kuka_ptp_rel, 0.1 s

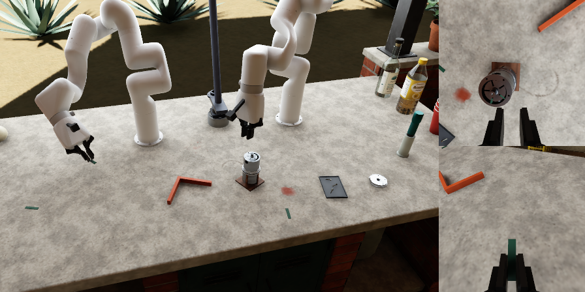R joints 7 -38 -92 152 13 52 -115, 249 -561 103, 65 47 -60, 52 -85 -11, 9. L joints 42 -8 3 131 -4 47 -12, 389 11 211, 15 -8 -98, -86 -51 -9, 17. Camera 1367 -335 930, -77 19 -61, 24 97 0

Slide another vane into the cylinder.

R: PTP_REL {A1 2.28, A2 -0.87, A3 -0.39, A4 0.23, A5 -0.14, A6 2.06, A7 -0.27}
R: GRIP(0.0)
L: PTP_REL {A1 0.48, A2 -0.91, A3 -0.70, A4 1.09, A5 1.06, A6 -1.41, A7 -6.28}
